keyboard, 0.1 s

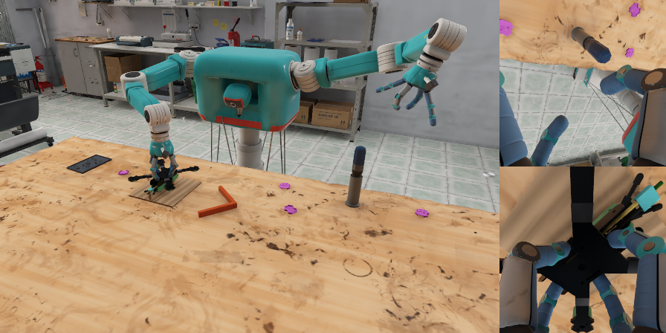R -301 567 1111, 0 100 1, -92 0 40, 36, tips 0 -25 123, 40 0 123, 0 24 123, -40 0 123. L 437 296 982, -29 95 13, -77 -16 -62, 48, tips 0 30 111, 96 0 108, 0 -31 111, -95 0 109. Base. Camera 635, 0 44 90, 100 0 0

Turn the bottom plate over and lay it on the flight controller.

R> f1 i1 x15 L> x1
